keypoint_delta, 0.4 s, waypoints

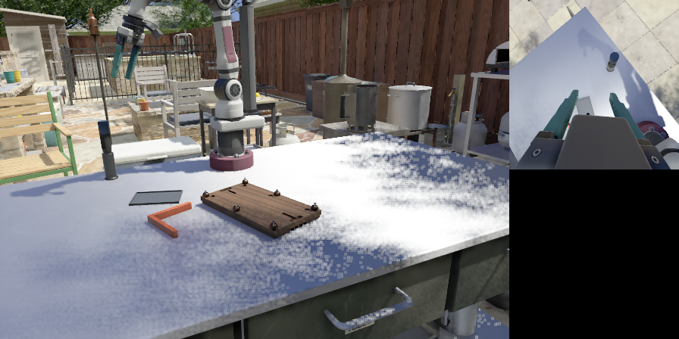R -414 76 1216, -36 93 -3, 30 15 94, 60. Camera 444, -1 31 95, 100 3 0

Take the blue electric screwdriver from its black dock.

R456569525459488545475472550
